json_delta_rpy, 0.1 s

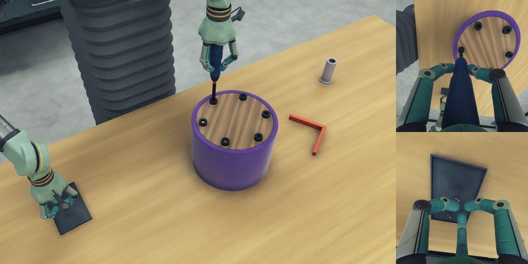R 473 -414 27, 0 0 -100, -26 -97 0, 11, tips 0 -14 132, 12 7 133, -12 7 132. L 480 106 337, 0 -2 -100, 71 71 -1, 22, tips 0 19 147, 19 -12 147, -13 -7 146. Base. Camera 1130 -340 973, -56 34 -76, 51 86 0

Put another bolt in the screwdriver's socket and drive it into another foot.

{"left": {"position": {"x": -0.6, "y": -1.0, "z": 0.0}, "grip": 0.05}}
